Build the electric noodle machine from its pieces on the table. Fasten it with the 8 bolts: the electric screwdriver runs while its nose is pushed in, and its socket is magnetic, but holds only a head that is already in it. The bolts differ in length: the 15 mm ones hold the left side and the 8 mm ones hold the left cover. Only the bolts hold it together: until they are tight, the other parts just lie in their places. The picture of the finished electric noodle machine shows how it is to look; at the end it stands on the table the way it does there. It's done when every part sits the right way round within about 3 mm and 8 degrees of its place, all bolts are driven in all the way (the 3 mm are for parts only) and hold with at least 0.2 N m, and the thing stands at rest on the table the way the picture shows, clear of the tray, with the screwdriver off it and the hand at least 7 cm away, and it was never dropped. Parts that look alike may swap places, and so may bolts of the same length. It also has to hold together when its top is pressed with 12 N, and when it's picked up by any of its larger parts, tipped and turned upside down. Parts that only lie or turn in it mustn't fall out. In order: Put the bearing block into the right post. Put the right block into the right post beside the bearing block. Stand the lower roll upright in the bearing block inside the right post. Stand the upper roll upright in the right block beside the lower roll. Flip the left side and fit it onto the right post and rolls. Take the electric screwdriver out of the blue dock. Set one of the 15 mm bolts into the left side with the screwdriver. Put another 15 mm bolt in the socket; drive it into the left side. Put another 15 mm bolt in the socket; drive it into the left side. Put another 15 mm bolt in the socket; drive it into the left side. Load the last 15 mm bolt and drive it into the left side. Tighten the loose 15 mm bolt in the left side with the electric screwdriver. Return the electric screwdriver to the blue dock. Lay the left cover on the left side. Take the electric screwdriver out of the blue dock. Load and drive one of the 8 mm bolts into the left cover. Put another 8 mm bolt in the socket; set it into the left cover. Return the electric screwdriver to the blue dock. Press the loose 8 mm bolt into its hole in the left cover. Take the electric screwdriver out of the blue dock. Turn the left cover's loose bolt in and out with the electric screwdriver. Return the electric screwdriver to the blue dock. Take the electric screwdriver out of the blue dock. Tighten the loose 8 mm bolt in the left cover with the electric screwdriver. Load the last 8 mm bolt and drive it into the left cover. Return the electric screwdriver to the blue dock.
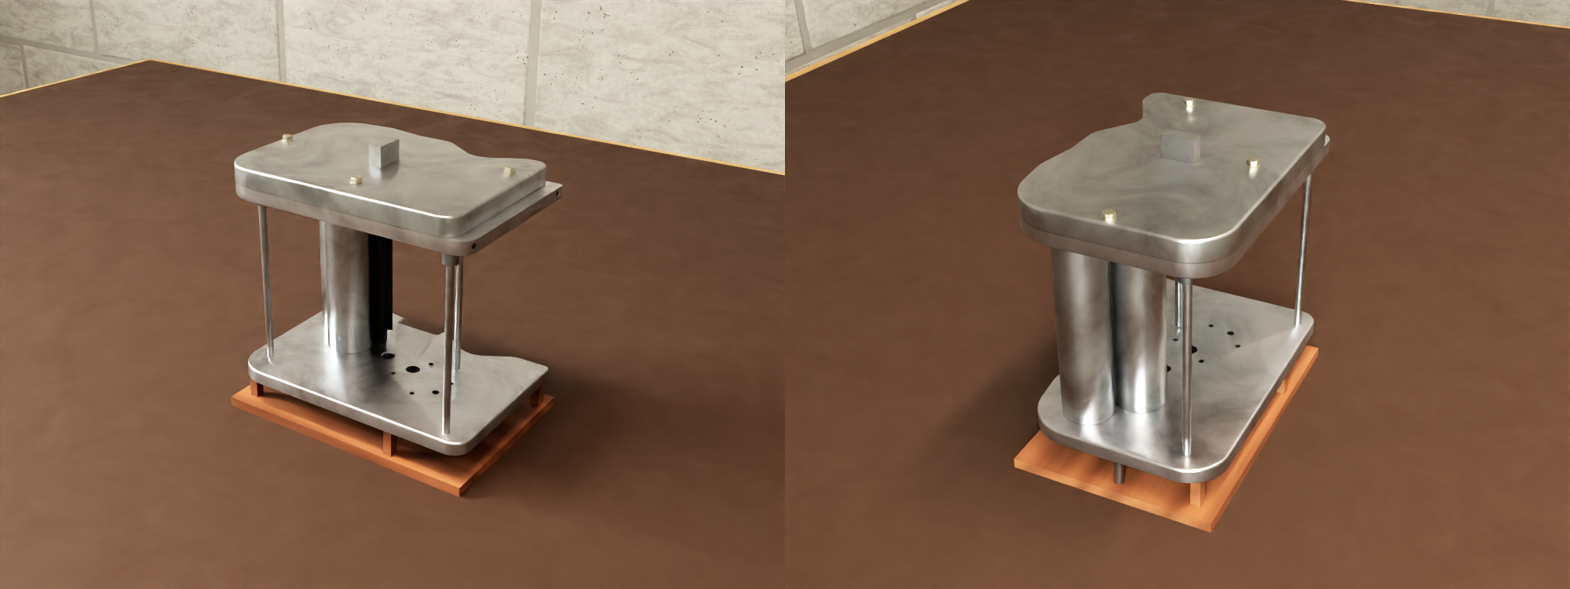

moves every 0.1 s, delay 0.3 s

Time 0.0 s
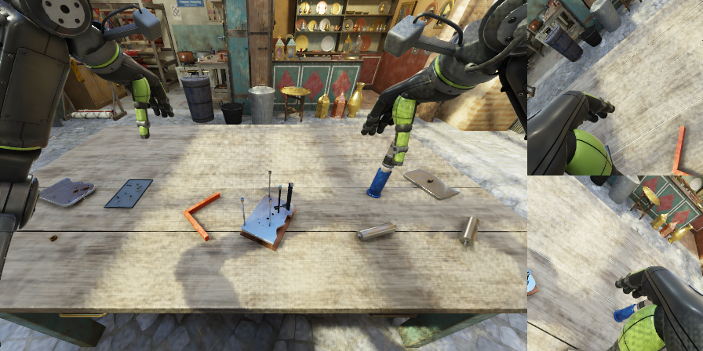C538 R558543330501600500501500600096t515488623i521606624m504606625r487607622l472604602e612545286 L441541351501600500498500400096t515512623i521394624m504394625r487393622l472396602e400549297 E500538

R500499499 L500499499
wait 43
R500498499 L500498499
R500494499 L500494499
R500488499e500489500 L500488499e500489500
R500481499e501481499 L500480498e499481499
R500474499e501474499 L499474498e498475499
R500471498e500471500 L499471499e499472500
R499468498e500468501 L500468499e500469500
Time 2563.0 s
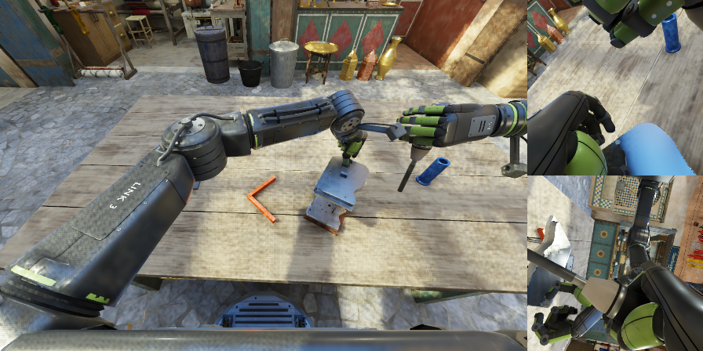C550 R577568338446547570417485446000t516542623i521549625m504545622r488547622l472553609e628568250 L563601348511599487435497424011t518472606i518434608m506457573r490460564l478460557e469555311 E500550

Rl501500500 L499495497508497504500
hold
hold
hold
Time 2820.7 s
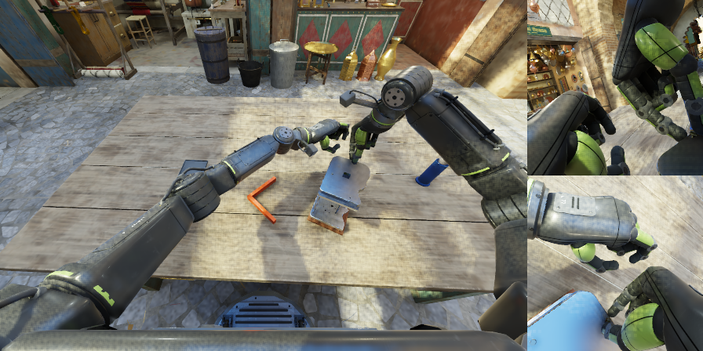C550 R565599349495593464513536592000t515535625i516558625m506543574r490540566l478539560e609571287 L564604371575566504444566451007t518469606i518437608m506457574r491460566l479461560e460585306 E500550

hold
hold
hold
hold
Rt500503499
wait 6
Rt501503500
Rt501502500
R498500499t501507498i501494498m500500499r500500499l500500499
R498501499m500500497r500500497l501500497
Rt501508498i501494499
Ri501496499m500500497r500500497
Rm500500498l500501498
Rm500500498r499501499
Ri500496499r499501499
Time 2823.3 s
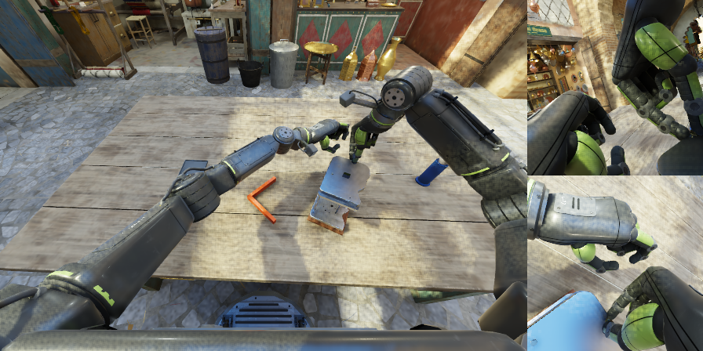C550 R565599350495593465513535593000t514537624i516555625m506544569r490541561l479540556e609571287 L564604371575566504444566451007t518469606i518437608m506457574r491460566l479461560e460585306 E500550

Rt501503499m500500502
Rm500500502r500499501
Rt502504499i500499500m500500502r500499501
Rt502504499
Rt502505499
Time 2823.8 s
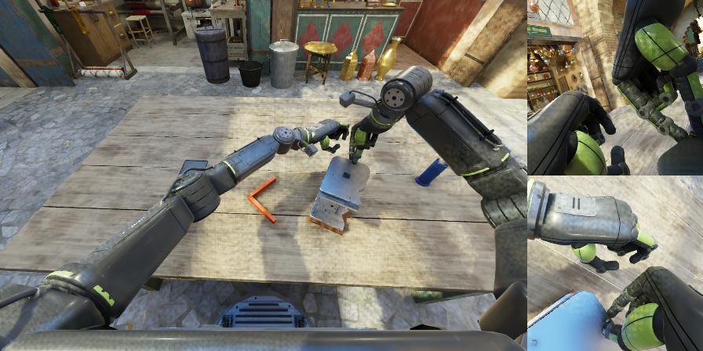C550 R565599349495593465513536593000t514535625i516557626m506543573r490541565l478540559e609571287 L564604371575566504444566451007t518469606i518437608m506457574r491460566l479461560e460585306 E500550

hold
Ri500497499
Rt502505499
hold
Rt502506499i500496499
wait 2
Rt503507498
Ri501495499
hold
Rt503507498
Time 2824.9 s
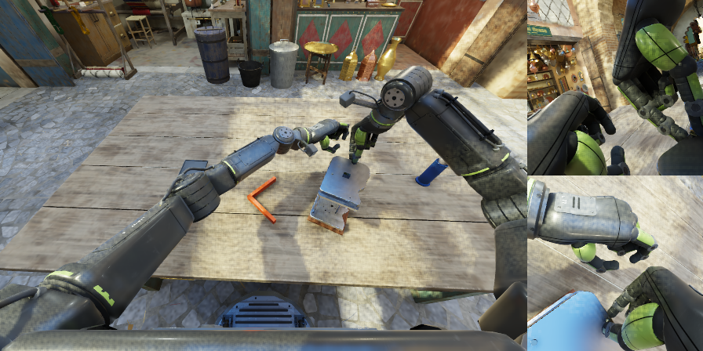C550 R565599349495593465513536593000t514536625i516558626m506543574r490540566l478540559e609571287 L564604371575566504444566451007t518469606i518437608m506457574r491460566l479461560e460585306 E500550

hold
Ri501495498
hold
Rt503508498i501494498
Ri500494498
hold
Rt503508497
hold
Rt503509497
hold
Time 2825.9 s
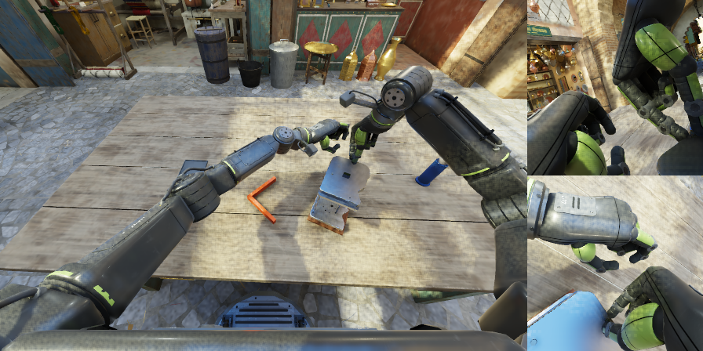C550 R565599349495593465513536593000t515537625i516557626m506543574r490540566l478540559e609571287 L564604371575566504444566451007t518469606i518437608m506457574r491460566l479461560e460585306 E500550

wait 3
Rt502509498
Ri501494498
hold
Rt502508498
Rt501509497i501492497m500500499r500500499l501500499
Rm500500498r500500498
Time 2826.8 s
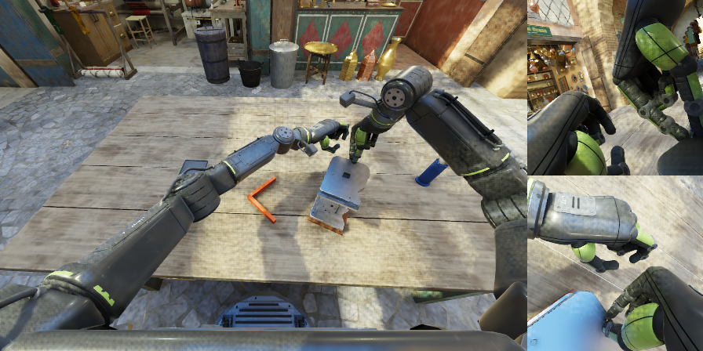C550 R565599349495593465513536593000t515537625i516556625m506543574r490540566l478540559e609571287 L564604371575566504444566451007t518469606i518437608m506457574r491460566l479461560e460585306 E500550

Rt501508497i501494498m500500497r500500498l501500498
Ri501495499r500500498
Rt501507498
Rm500500499
Ri501495498
hold
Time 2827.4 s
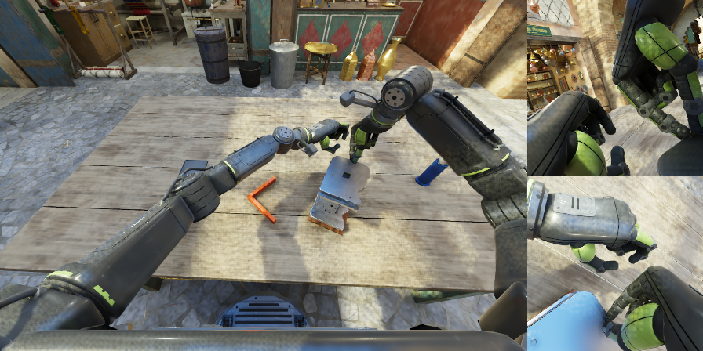C550 R565599350495594465513535593000t515538624i516554625m506543571r490540564l479540557e609571287 L564604371575566504444566451007t518469606i518437608m506457574r491460566l479461560e460585306 E500550

hold
Rt502507498
hold
hold
hold
hold
hold
hold
hold
hold
hold
hold
hold
hold
hold
Rt503507498
hold
hold
hold
hold
hold
hold
hold
hold
hold
hold
hold
hold
hold
hold
hold
hold
hold
hold
hold
hold
hold
Rt503506498
hold
hold
hold
hold
hold
hold
hold
hold
hold
hold
hold
hold
hold
hold
hold
hold
hold
Rt502506499
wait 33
Rt503507498
hold
hold
Rt503506498
hold
hold
hold
hold
hold
hold
hold
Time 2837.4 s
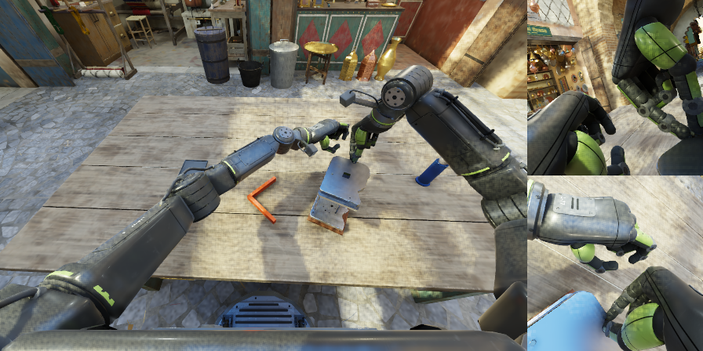C550 R565599350495594465513535593000t515538624i517553624m506544571r490540563l479540557e609571287 L564604371575566504444566451007t518469606i518437608m506457574r491460566l479461560e460585306 E500550

hold
hold
hold
hold
hold
Ri501495498
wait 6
Rt502506498
hold
hold
hold
hold
Rt502506499
hold
hold
hold
hold
hold
Rt501504499i500497499
Rt500501500i500499500
Rt500498500i500502500
R498502499t501496500i500504500
Rt501492500i499509500m500500501
Rt501493500i498511501m500500502r500500502l500500501
R499499498t501494500i499510501m500500502l500500502
Rt500498500i499503501m500500502r500500502
Rt500501500
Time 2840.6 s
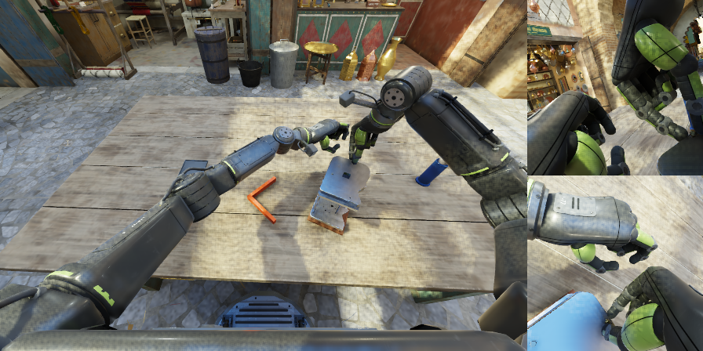C550 R565599350495593465513536593003t514533625i516557624m506544571r490540563l479540557e609571287 L564604371575566504444566451007t518469606i518437608m506457574r491460566l479461560e460585306 E500550

Rm500500501
hold
hold
hold
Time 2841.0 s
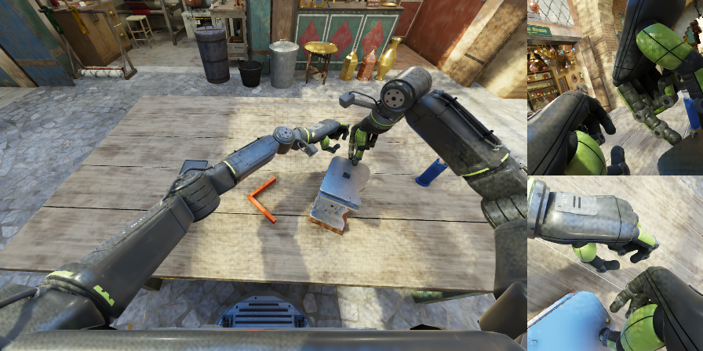C550 R565599349495593465513536593011t515528625i515565626m506543573r490540566l479540559e609571287 L564604371575566504444566451007t518469606i518437608m506457574r491460566l479461560e460585306 E500550

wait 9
R499497499
R499495499
R499491499
R498486499
R498480499
R499477499
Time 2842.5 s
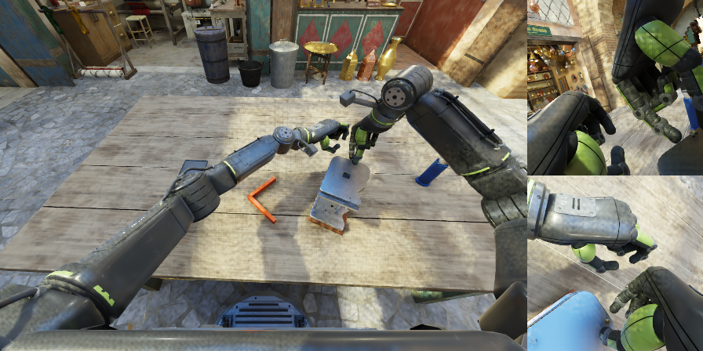C550 R565598349495593464513536593010t515529625i515565626m506544574r490540566l479540559e609571287 L564604371575566504444566451007t518469606i518437608m506457574r491460566l479461560e460585306 E500550

R500476498e501483504
R499479498e503480502
R500484498
R499490499
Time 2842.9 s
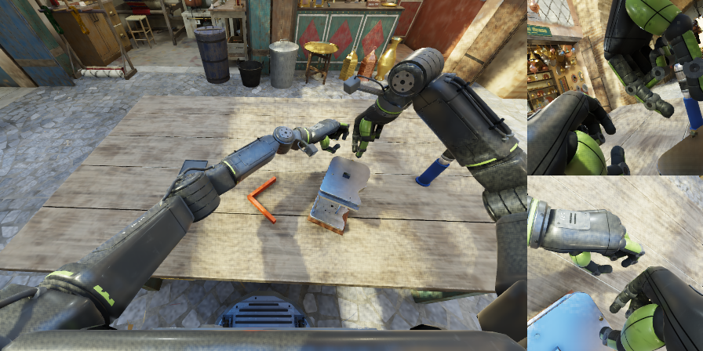C550 R565591349495593465513536593010t515529625i515565626m506544574r490540566l479540559e608568289 L564604371575566504444566451007t518469606i518437608m506457574r491460566l479461560e460585306 E500550

Re500496500
hold
hold
hold
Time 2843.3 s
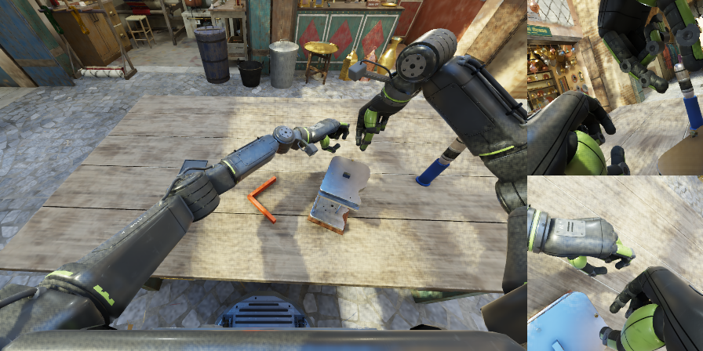C550 R565585349495593465513536593010t515529625i515565626m506544574r490540566l479540559e609562289 L564603371575566504444566451007t518469606i518437608m506457574r491460566l479461560e460585306 E500550

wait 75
Rt500498500i500503500m500500502r500500501
Rt500488502i500515502m499502516r500499508l500500502
Rt500473501i500528501m498519539r499502529l501497517
Rt500467500i504534499m496543547r495535553l498514542
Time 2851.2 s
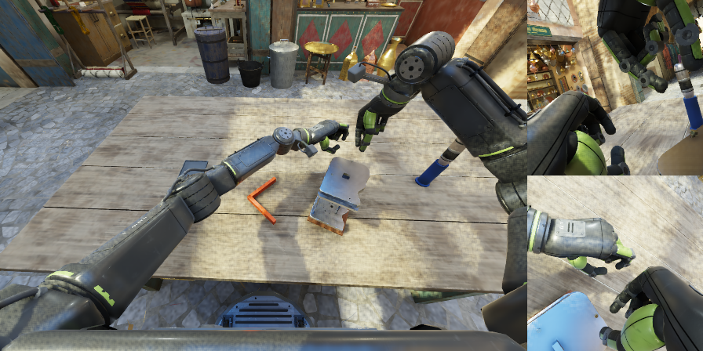C550 R565586346496593464512536593010t515529625i515565626m506544574r490540566l479540559e610562287 L565605368575566504444566450007t518469606i518437608m506457574r491460566l479461560e461586303 E500550

Rt500470497i504525497m498552533r497565546l493548545
Ri505514497m500540512r498562524l492562526
Rm501522501l494547503
Rm501512499r501512498l500522494
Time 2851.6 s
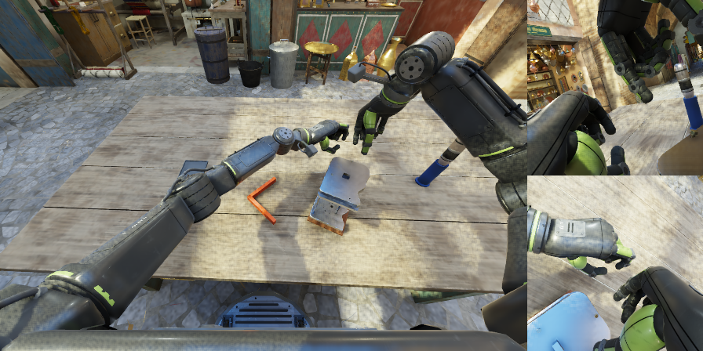C550 R565586346496593464512536593055t515506626i516592627m504560613r489543598l480537579e610562287 L565605368575566504444566450007t518469606i518437608m506457574r491460566l479461560e461586303 E500550

Rm500507500l500509495
hold
hold
hold
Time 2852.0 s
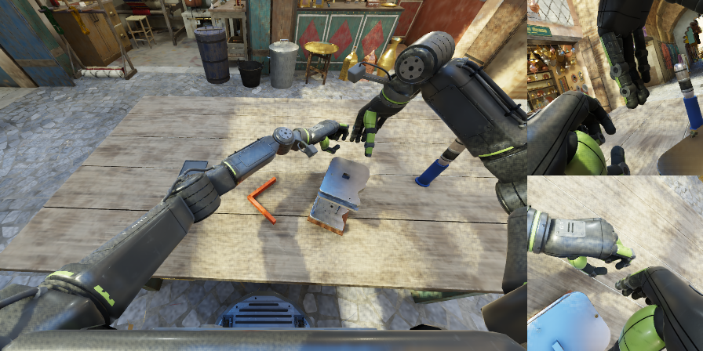C550 R565586346495593464512536593096t515488623i520604625m504604625r487606622l472600605e610562287 L565605368575566504444566450007t518469606i518437608m506457574r491460566l479461560e461586303 E500550

hold
Rt500506502i500498501m500497500r500496500l500496502
R503497500501498498500t500516502i500489501m500488500r500488500l500489505
R509496501503495497500t500515501l500489505
R517493502507491494500i501490500m500488500r500490499l500495502
R525490504510487492500t500506499i501492499m500490500r500490500l500497501
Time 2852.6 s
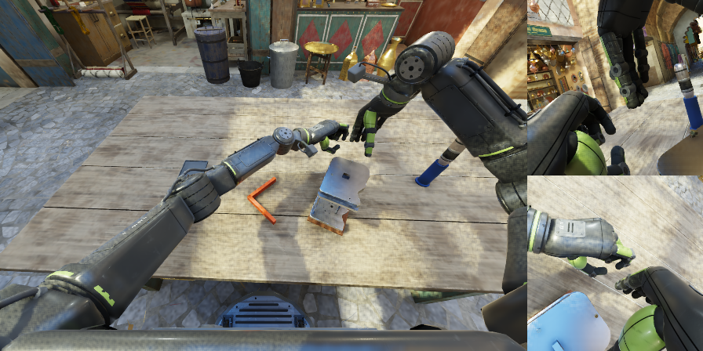C550 R565586347496593465512536593096t515491624i520602625m504604625r487604622l473598606e610562287 L565605368575566504444566450007t518469606i518437608m506457574r491460566l479461560e461586303 E500550

R533486505513482489500t500505500i500497500m500496500r500493500l500499500
R540485506514479487500t501520499i500491499m500493499r500495500
R542485507515478486500t502529496i499486499m500491499
R542487509516478486500t500497500i500500499m500498500
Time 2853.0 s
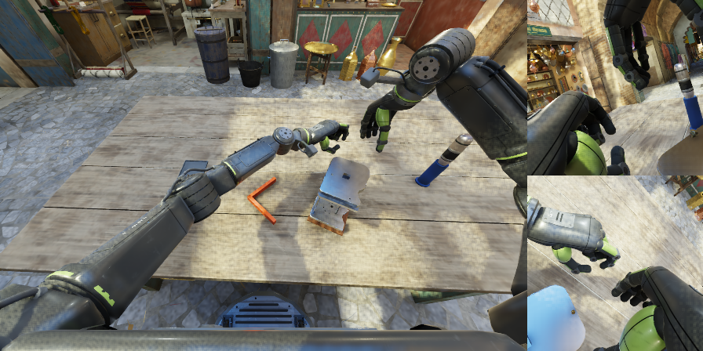C550 R577580349510596476500524597068t515505624i521588626m504589625r488590622l472589609e616558283 L567602369575566504444566450007t518469606i518437608m506457574r491460566l479461560e463583303 E500550

R541486508516478486500i500506500
R541486506515478486500
R541491505516477486500
R542499506516477486500m500501500
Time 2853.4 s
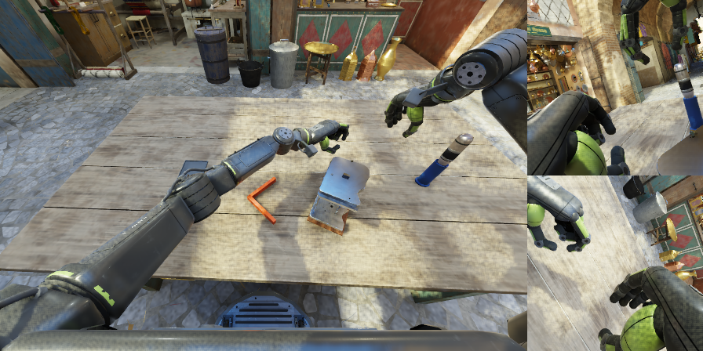C550 R594578354533594505471505596047t516520624i521581625m504583625r488587622l472589609e622560271 L565605368575566504444566450007t518469606i518437608m506457574r491460566l479461560e461586303 E500550

R543504506515478486500t500499500
R542506506515478487500
R538506506515479488500
R534505506514482488500
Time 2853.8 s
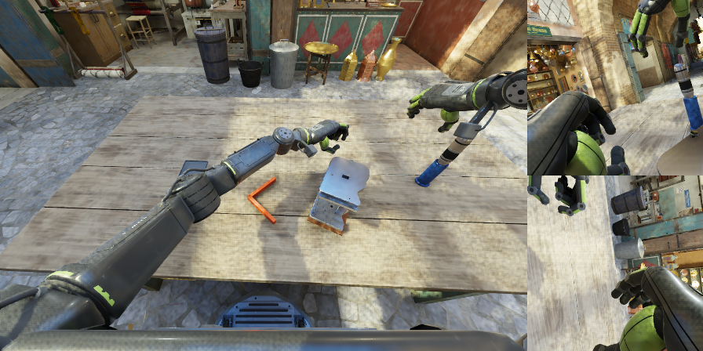C550 R613575358544581538441494581063t515508625i521586625m504586625r488587622l472589609e629558255 L564605368575566504444566450007t518469606i518437608m506457574r491460566l479461560e461586303 E500550

R531505506512483489500
R530507506511484490500
R529507505511485490500
R529508505511485490500
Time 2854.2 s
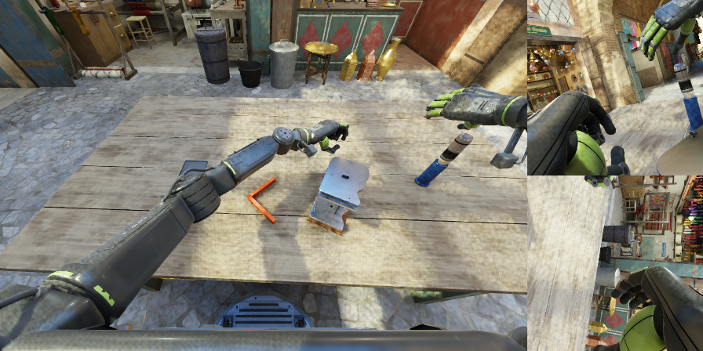C550 R630578362541561568418493556064t515508625i521586625m504586625r488587622l472589609e631556243 L564605369575566504444566450007t518469606i518437608m506457574r491460566l479461560e461586303 E500550

R531507505511484490500
R530507505511485490500
R522505504509488492500
R513503503506493495500
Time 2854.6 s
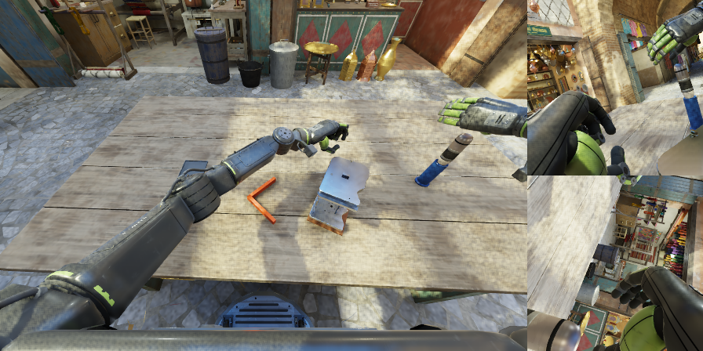C550 R642581365533546582408497539064t515508625i521586625m504586625r488587622l472589609e631558245 L564605369575566504444566450007t518469606i518437608m506457574r491460566l479461560e461586303 E500550

R505499501503497497500
R500498499
hold
hold
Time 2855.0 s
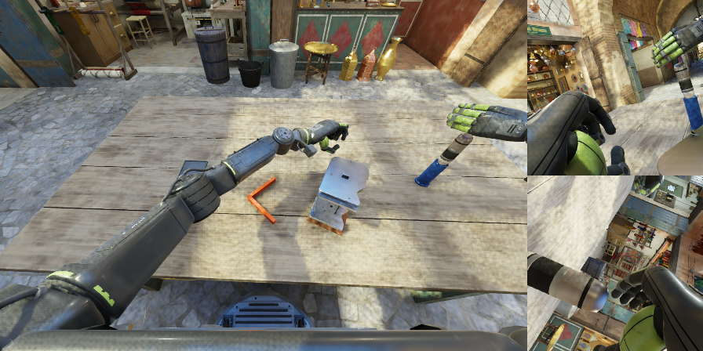C550 R653580373523534591403502524064t515508625i521586625m504586625r488587622l472589609e630562258 L566601374575566504444566450007t518469606i518437608m506457574r491460566l479461560e462582308 E500550

hold
hold
hold
hold
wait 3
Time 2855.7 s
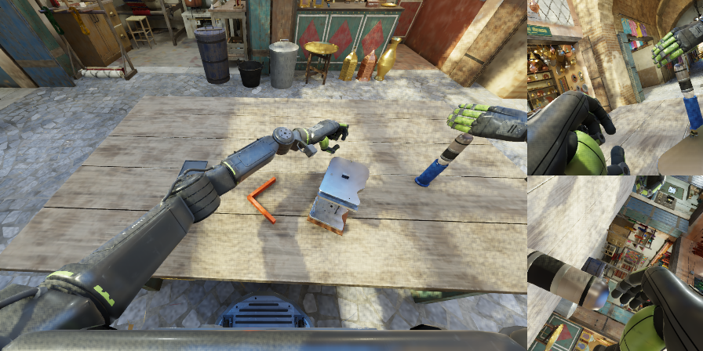C550 R651583367524533591403503524064t515508625i521586625m504586625r488587622l472589609e628566254 L564605369575566504444566450007t518469606i518437608m506457574r491460566l479461560e460586303 E500550

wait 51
R499500498
R499504498
R499510498
R499515498e497513503
R498520498
R498525499499500499500e495518505
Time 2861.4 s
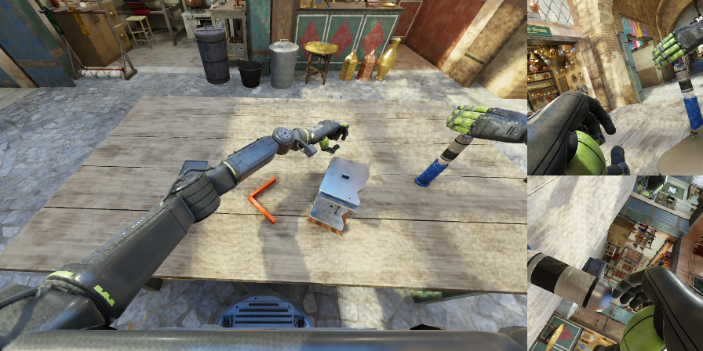C550 R651585367524533591403503524064t515508625i521586625m504586625r488587622l472589609e628566254 L564605369575566504444566450007t518469606i518437608m506457574r491460566l479461560e461586303 E500550

R498525499
R497524498
R498520498e494515504
R498517498
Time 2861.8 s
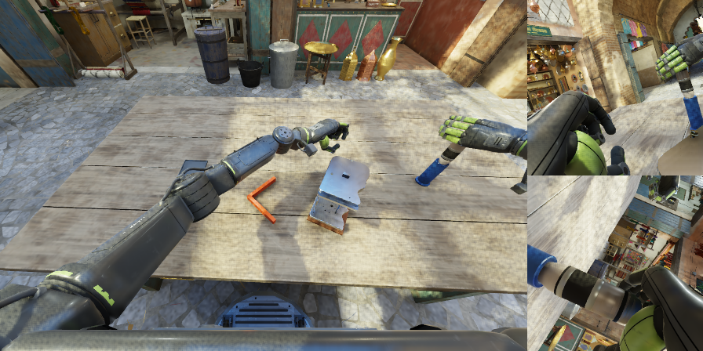C550 R650594369524534591403503524064t515508625i521586625m504586625r488587622l472589609e626570256 L564604371575566504444566451007t518469606i518437608m506457574r491460566l479461560e460585306 E500550

R497515498
R498512498
R499510498
R499509499
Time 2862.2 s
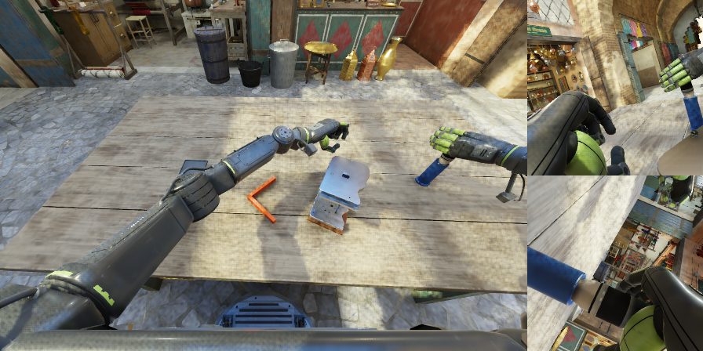C550 R650603369524534591403504524064t515508625i521586625m504586625r488587622l472589609e624576257 L564604371575566504444566451007t518469606i518437608m506457574r491460566l479461560e460585306 E500550

R499507499
R498505499
R498502498
hold
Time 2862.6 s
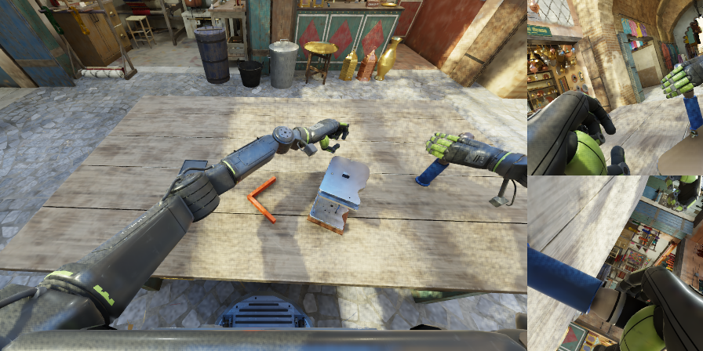C550 R650608369524534591403504524064t515508625i521586625m504586625r488587622l472589609e623579258 L564604371575566504444566451007t518469606i518437608m506457574r491460566l479461560e460585306 E500550

R499498499
R499498499t500504500i500495500m500495500r500495500l500495500
Rl500494500
Rt500504500i500494500m500495500r500495500l500495500
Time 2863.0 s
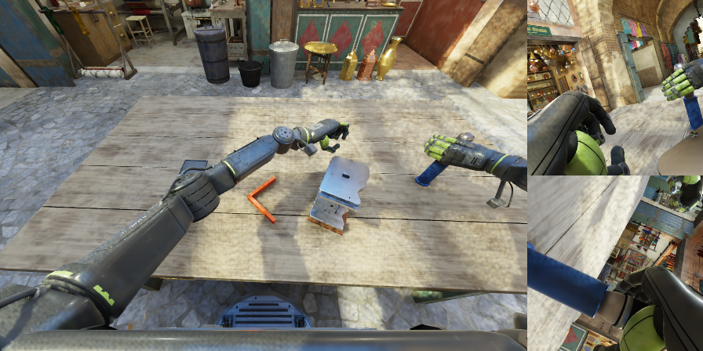C550 R650609369524534591403504524064t515508625i521586625m504586625r488587622l472589609e622579258 L564604371575566504444566451007t518469606i518437608m506457574r491460566l479461560e460585306 E500550

Rt500504500i500495500m500495500r500495500l500495500
Rt500504500i500495500m500495500r500495500l500495500
Rt500504500i500495500m500495500r500495500l500495500
Rt500504500i500495500m500495500r500495500l500495500
